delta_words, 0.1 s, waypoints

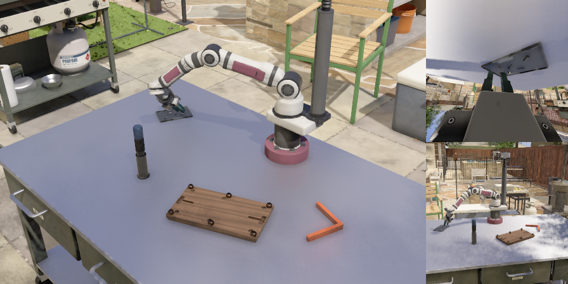R -177 1071 2022, 30 73 62, -90 0 43, 18. Camera 1114, -2 52 85, 100 3 0

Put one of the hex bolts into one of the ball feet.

R left 4 down 13 away 7 tipaway 2 ccw 1 tipright 1
